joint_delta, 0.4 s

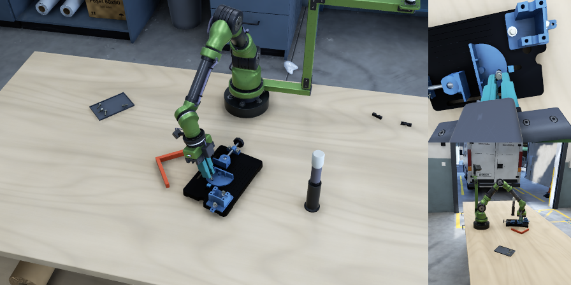R joints 3 30 -13 107 18 55 -125, 421 -34 57, 10 27 -96, 96 -29 1, 11. Camera 1487 334 1287, -68 -22 -70, -26 97 -5

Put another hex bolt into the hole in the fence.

R506505504499503504494489
